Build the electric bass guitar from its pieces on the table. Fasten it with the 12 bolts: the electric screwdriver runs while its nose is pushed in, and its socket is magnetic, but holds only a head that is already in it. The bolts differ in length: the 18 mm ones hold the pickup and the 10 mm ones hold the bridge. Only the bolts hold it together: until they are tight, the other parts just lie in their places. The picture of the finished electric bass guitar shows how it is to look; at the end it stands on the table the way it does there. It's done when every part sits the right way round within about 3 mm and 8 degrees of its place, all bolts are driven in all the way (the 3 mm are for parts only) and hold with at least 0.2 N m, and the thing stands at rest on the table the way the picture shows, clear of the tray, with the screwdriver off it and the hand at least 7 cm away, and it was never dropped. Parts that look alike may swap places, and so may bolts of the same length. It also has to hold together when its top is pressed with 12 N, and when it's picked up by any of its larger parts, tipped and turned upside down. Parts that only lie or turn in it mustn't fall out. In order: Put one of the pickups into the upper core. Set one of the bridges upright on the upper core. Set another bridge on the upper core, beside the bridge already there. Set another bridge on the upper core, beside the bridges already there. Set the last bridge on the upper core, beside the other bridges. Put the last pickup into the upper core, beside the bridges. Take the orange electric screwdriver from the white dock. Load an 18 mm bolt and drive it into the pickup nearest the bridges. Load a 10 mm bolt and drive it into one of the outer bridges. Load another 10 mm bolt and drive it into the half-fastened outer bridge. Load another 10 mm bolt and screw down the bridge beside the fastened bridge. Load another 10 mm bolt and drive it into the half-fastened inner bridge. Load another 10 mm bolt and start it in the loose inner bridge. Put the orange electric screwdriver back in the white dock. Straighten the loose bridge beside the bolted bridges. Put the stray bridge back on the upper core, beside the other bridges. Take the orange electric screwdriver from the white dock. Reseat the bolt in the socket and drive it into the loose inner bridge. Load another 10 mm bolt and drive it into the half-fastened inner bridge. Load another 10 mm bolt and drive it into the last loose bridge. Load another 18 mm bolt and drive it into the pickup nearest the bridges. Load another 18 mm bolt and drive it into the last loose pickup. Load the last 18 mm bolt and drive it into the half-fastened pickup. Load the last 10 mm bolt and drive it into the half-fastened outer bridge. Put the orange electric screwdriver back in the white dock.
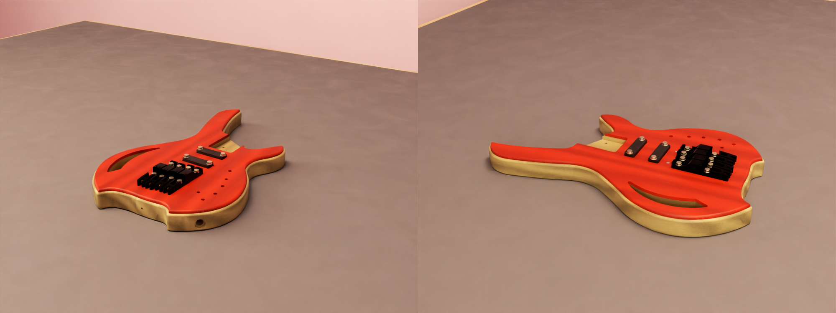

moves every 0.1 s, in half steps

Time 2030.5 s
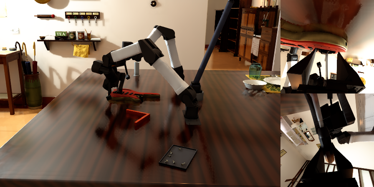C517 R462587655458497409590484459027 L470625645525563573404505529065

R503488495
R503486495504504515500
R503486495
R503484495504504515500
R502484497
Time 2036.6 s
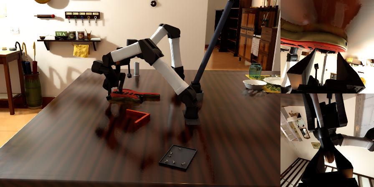C517 R468584652458498409591502458027 L470625645525563573404505529065

hold
hold
hold
hold
hold
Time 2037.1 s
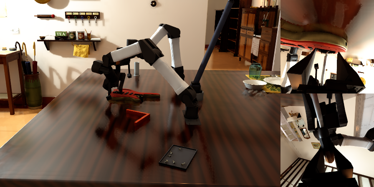C517 R468584652458498409591502458027 L470625645525563573404505529065

hold
hold
hold
hold
hold
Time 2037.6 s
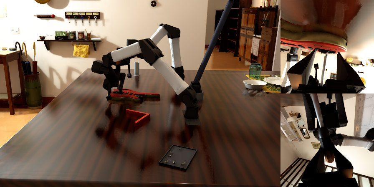C517 R468584652458498409591502458027 L470625645525563573404505529065

hold
hold
hold
hold
hold
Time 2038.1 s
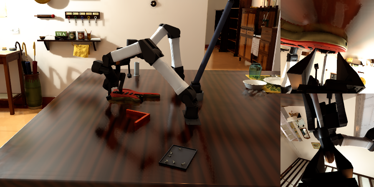C517 R468584652458498409591502458027 L470625645525563573404505529065

hold
hold
hold
hold
hold
